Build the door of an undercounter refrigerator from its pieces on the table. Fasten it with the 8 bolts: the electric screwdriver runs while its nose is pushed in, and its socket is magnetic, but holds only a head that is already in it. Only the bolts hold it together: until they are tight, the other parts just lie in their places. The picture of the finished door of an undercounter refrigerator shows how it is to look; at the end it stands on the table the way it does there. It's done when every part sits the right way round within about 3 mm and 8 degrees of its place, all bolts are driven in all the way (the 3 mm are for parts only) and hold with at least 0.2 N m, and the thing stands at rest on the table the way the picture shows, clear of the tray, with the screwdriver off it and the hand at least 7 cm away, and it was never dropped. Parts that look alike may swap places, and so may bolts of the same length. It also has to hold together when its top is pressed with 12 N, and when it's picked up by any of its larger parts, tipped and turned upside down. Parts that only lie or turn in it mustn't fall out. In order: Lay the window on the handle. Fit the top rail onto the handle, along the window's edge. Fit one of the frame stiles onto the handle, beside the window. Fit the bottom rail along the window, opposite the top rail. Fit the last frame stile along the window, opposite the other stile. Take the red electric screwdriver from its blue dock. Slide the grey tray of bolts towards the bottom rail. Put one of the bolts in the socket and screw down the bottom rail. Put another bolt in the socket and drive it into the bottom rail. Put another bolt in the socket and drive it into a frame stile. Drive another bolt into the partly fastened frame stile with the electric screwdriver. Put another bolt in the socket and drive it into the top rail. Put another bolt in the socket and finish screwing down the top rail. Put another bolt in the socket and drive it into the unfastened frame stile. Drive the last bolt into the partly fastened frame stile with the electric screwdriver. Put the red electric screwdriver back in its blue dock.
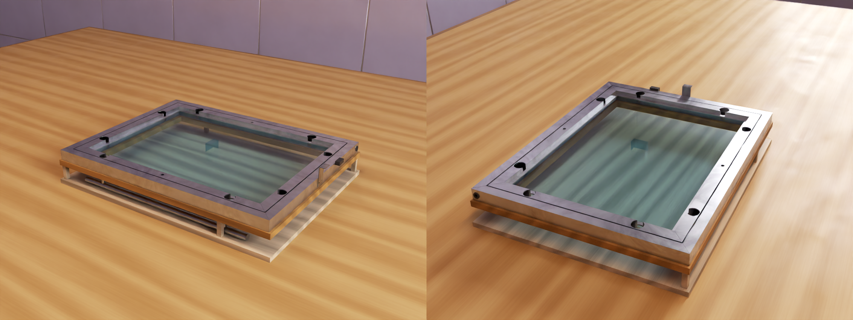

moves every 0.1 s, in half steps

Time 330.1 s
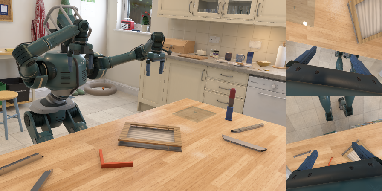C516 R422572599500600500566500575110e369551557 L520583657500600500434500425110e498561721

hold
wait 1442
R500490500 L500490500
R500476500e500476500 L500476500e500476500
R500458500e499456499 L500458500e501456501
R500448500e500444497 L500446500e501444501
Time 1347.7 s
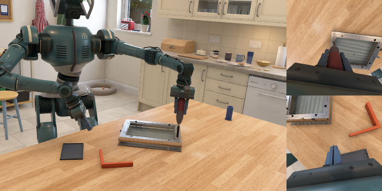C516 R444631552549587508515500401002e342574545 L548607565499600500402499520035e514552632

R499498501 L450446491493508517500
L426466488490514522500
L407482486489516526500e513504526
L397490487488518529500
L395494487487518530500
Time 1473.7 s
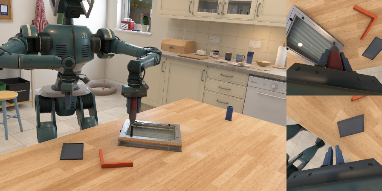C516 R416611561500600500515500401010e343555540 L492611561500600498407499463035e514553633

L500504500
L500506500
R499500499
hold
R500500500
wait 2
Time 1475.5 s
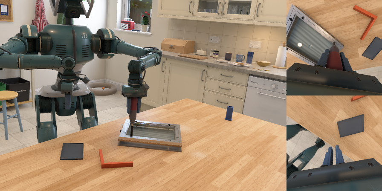C516 R416610561500600500515500401010e343555540 L493611561499600498407499463035e515553634

hold
hold
L499496499
hold
L499498499
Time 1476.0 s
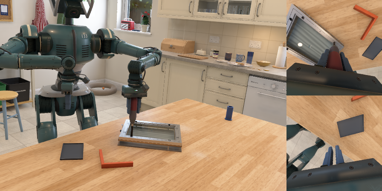C516 R416610561500600500515500401010e343555540 L493611561500600499407499463035e515553634

L500498500
hold
L503498500
hold
L501500501
hold
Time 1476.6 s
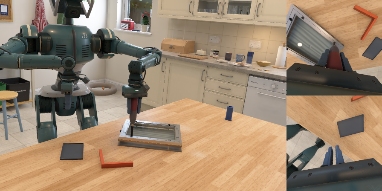C516 R416610561500600500515500401010e343555540 L493611561499600498407499463035e515553634

L500500503
hold
L499500501
hold
L499498499501500499500
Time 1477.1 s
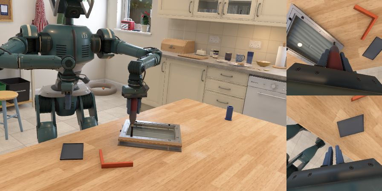C516 R416610561500600500515500401010e343555540 L493612561500600498407499463035e515553634

hold
L500500497
hold
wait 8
L500498500
L500500500
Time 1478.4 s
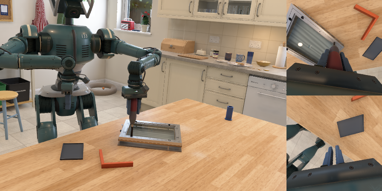C516 R416610561500600500515500401010e343555540 L493612561500600499407499463035e514553633

L501504501
L501506501
L501508501
L500512500
L500512500
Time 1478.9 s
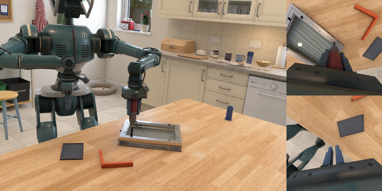C516 R415610561500600500515500401010e343555540 L493613561500600499407499463035e514554633

L500510500
L500510500
hold
L500510500
hold
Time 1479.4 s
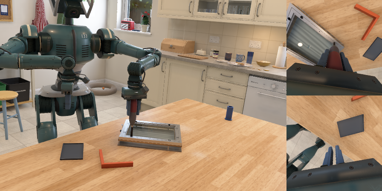C516 R415610561500600500515500401010e343555540 L492613561500600499407499463035e514554633

L501510499
hold
hold
L501510501
hold
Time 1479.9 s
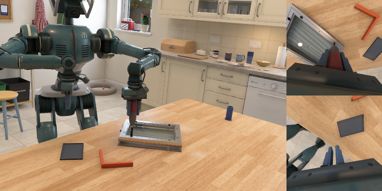C516 R415610561500600500515500401010e343555540 L493614561500600499407499463035e514554633

hold
L500510500
hold
L500512500
hold
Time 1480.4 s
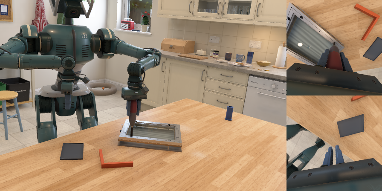C516 R415610561500600500515500401010e343555540 L492614561500600499407500463035e514554633

hold
hold
L501512501
hold
hold
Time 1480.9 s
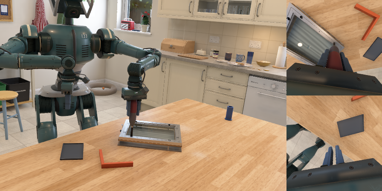C516 R415610561500600500515500401010e343555540 L492614561500600499407499463035e514554633

L501512499
hold
L500512500
hold
hold
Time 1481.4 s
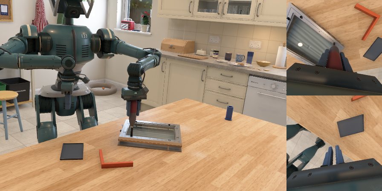C516 R415610561500600500515500401010e343555540 L492614561500600499407500463035e514554633

hold
L501512501
hold
hold
L500512500
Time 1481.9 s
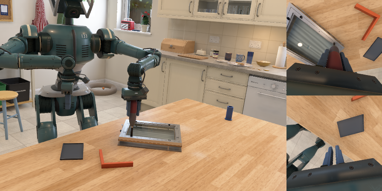C516 R415610561500600500515500401010e343555540 L492614561500600499407499463035e514554633

hold
hold
hold
hold
hold
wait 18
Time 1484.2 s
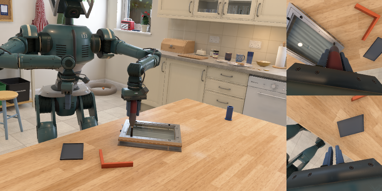C516 R415610561500600500515500401010e343555540 L492614561500600499407500463035e514554633

hold
hold
hold
hold
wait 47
R499500499 L500510500
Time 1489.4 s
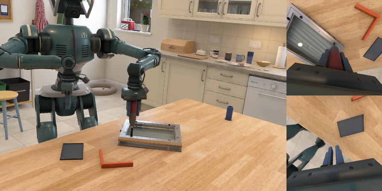C516 R415610561500600500515500401010e343555540 L492614561500600499407500463035e514554633

R492502491 L500506500
R483504481 L500498500
R465510470 L500486500
R450514459 L501476501
R435518448 L501458501
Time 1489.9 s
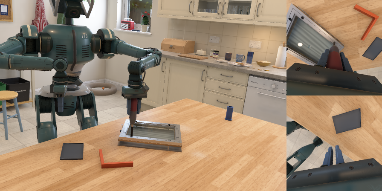C516 R407613553500600500515500401010e335555541 L493611561500600499407499463035e514554633

R428518440 L504446504
R426520437 L512450508
R427520436 L526460514
R427520436 L542474527501498499500
R427520436500500500500 L553484533e519486539
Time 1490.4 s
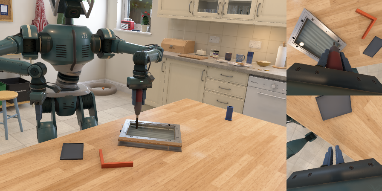C516 R388618537500600500515500401010e315554547 L499601565501600499407500462035e517549637

R426520435 L555492534
R429520435 L549496531
R436518439 L541498525
R444514448499500499500 L533496519
R460510464 L522496513
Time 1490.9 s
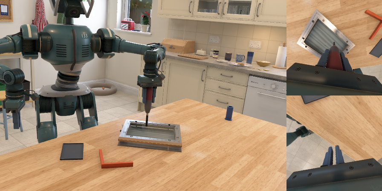C516 R371622522501600500515500401010e304553553 L511600572501600499407500462035e521548646

R476506479500500500500 L514496509
hold
R497502497
hold
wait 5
B499501500
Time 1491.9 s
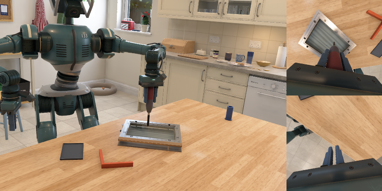C516 R369623520500600500515500401010e303553554 L512600572501600499407500462035e521548647

B498505499
B496511497
B493517496
B491522495
R500498503 B489526494
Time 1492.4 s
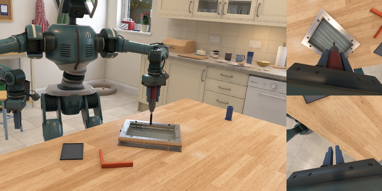C516 R372623527500600500514500401010e306553560 L516600577501600499407500464035e525548651

B488530493
B487533493
B486535492
B485537491
B485538491
